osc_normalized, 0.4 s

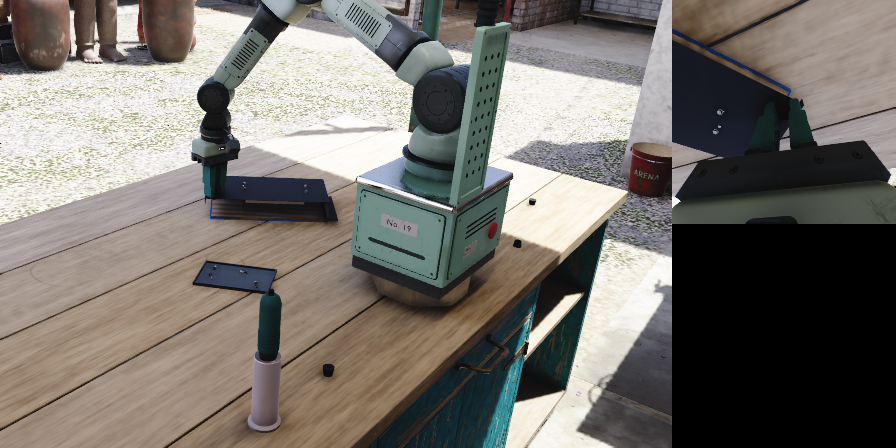R 518 55 829, 1 -1 -100, 17 99 -1, 17. Camera -594 1245 1478, 50 -77 -40, -82 -57 8

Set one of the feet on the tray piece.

[-0.001, 0.002, 0.005, 0.000, 0.000, 0.000, 0.42]
